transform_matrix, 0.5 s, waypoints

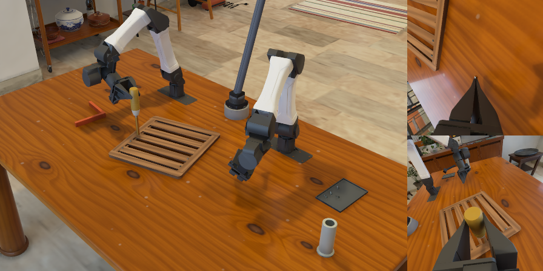R 394 -141 187, 4 92 -40, 100 -5 0, 31. L 327 294 41, 21 -48 -85, -39 75 -53, 1. Camera 1321 1198 1026, -58 -61 -54, -72 69 -2
right matrix: 0.020 0.999 0.044 0.394 0.400 -0.049 0.915 -0.141 0.916 -0.001 -0.401 0.187; gripper: 0.031
left matrix: -0.895 -0.395 0.207 0.327 -0.445 0.753 -0.485 0.294 0.035 -0.526 -0.850 0.041; gripper: 0.001

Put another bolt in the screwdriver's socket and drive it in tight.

right matrix: 0.021 0.999 0.044 0.394 0.400 -0.049 0.915 -0.141 0.916 -0.001 -0.401 0.188; gripper: 0.021
left matrix: -0.676 -0.731 0.088 0.332 -0.582 0.458 -0.672 0.185 0.451 -0.505 -0.736 0.064; gripper: 0.000
